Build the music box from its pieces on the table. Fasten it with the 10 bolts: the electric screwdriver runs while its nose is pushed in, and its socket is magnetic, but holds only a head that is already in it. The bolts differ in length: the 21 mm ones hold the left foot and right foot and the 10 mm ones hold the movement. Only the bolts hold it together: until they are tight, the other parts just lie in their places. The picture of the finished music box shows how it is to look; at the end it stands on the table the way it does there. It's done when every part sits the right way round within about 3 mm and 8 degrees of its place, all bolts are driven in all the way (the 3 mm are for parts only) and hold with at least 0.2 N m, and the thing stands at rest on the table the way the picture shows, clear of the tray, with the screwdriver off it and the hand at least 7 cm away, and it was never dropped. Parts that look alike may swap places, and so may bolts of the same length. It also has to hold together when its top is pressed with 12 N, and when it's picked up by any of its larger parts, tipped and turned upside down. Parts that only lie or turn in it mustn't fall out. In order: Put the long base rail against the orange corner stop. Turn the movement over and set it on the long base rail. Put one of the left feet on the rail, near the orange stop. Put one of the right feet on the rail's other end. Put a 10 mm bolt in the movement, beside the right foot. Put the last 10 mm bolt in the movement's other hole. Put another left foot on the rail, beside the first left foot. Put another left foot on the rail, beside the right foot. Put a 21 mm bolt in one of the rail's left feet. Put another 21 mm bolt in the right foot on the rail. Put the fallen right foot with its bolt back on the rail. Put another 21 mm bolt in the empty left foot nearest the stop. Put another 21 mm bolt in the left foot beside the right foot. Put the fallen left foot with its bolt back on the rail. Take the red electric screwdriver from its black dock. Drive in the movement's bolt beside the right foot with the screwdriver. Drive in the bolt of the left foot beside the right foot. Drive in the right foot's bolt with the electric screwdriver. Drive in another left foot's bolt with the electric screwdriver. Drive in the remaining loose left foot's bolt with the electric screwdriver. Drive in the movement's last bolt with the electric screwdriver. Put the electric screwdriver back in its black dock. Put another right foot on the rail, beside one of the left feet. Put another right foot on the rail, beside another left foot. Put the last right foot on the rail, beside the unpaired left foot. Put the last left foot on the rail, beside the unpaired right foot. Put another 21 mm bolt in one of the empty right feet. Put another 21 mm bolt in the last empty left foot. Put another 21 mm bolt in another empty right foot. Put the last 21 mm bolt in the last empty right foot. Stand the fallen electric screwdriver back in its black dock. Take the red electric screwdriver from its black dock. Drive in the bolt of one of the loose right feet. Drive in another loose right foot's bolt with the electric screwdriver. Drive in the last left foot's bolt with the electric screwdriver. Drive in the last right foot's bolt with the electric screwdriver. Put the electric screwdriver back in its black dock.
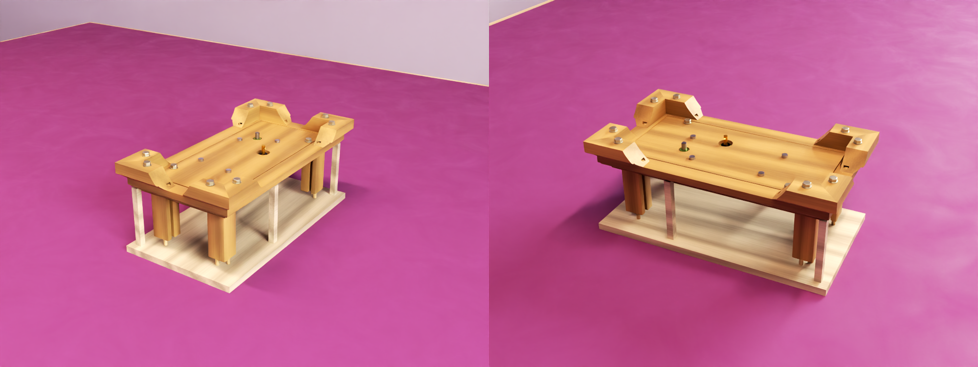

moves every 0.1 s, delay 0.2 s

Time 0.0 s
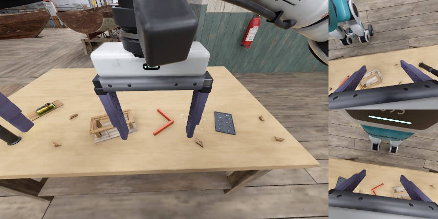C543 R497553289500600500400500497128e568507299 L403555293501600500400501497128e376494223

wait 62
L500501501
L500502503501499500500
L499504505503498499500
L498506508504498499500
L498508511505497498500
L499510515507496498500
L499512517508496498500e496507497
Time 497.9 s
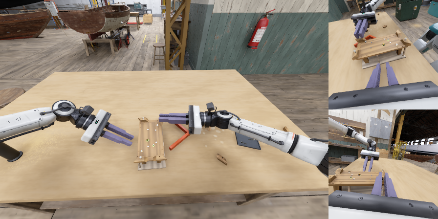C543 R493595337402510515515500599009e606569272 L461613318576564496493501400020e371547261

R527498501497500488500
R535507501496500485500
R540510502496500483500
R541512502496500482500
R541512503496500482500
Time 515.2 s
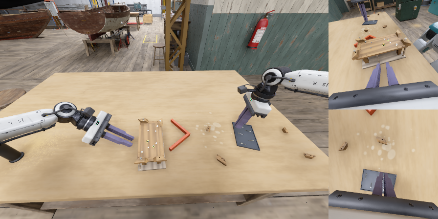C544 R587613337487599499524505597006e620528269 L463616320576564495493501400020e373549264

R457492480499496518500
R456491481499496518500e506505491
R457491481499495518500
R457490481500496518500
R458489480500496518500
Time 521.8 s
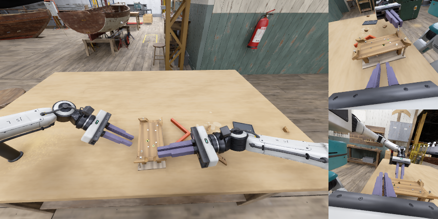C543 R492593294401511489489500599006e617560263 L461613318576564496493501400020e371547261

R500502500
R500503500
R500503500
R500502500
hold
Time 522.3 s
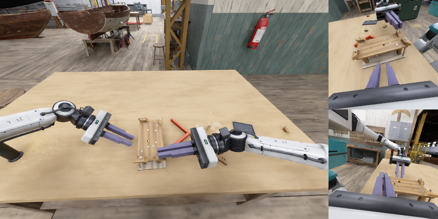C543 R492595294401510489489500599006e617561263 L461613318576564496493501400020e371547261

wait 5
R500501500
R500503501
R500504501501500500509e498499502
R500504500
R500504499500500500500
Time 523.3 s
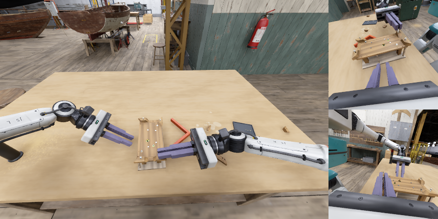C543 R492596294401511489489500599006e617561264 L461613318576564496493501400020e371547261

R500504499
R500502500
R499501501
hold
R500501500
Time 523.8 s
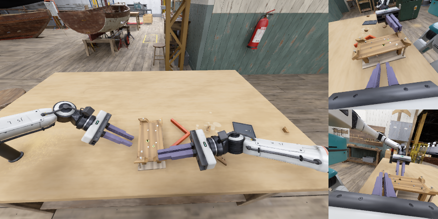C544 R494600296401510490490500599007e618564265 L463615320576564495493501400020e373548263

hold
R500502500
hold
hold
R500502500500500500514
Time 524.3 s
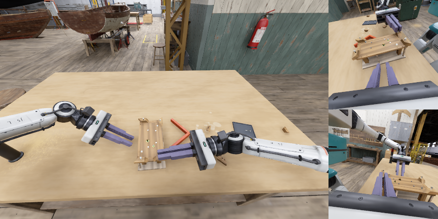C544 R494600296401510490490500599007e618564265 L463615320576564495493501400020e373548264

R500502500500500500503
R500502500500500499500
hold
hold
hold
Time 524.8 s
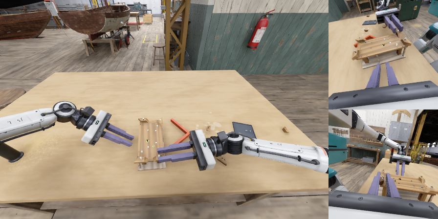C544 R494600296401510490490500599021e618564265 L463615320576564495493501400020e373548263

hold
hold
hold
hold
hold
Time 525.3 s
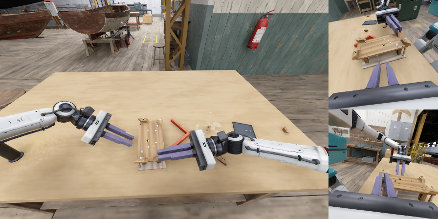C544 R494600296401511490490500599009e618564265 L463615320576564495493501400020e373548263

hold
hold
hold
hold
hold
hold
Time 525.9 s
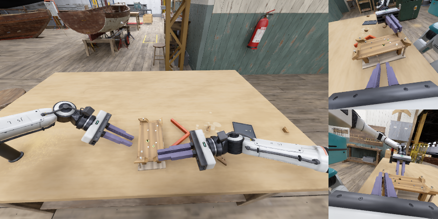C544 R494600296401511490490500599009e618564265 L463615320576564495493501400020e373548263

hold
hold
hold
hold
hold
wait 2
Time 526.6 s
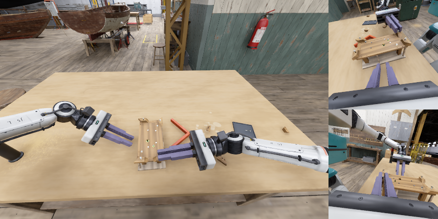C544 R494600296401511490490500599009e618564265 L463615320576564495493501400020e373548263

hold
hold
hold
hold
hold
hold
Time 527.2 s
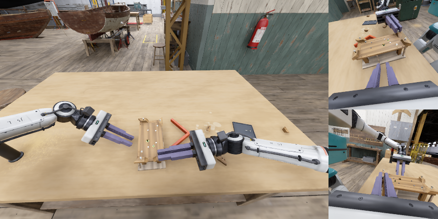C544 R494600296401511490490500599009e618564265 L463615320576564495493501400020e373548263

hold
hold
hold
hold
hold
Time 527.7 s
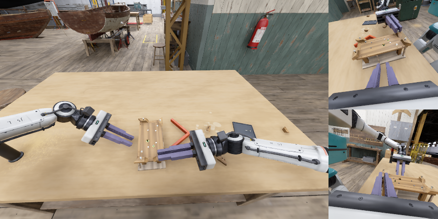C544 R494600296401511490490500599009e618564265 L463615320576564495493501400020e373548263

hold
hold
hold
hold
hold
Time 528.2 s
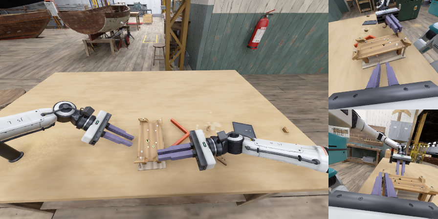C544 R494600296401511490490500599009e618564265 L463615320576564495493501400020e373548263

hold
hold
hold
hold
hold
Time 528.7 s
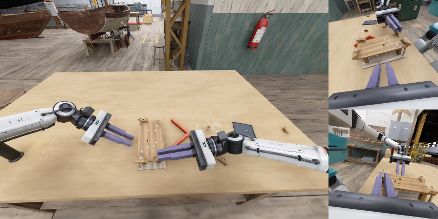C544 R494600296401511490490500599009e618564265 L463615320576564495493501400020e373548263

hold
hold
hold
hold
hold
hold
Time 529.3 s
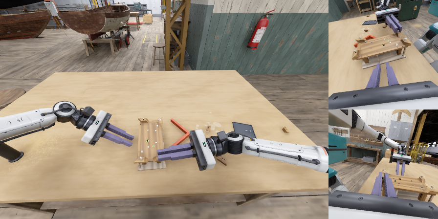C544 R494600296401511490490500599009e618564265 L463615320576564495493501400020e373548263

hold
hold
hold
R500499500 L499496500
R500497500 L498489500
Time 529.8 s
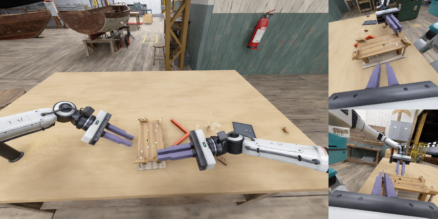C544 R494600296401511490490500599009e618564265 L463615320576564495493501400020e373548263

R500493501 L496479501
R499488502500500499500 L493469501500500501500
R496486508500500496491 L487466499500500503540
R493486517501501492500 L479471497500500507540
R488489527501501488500 L471480496499500511540
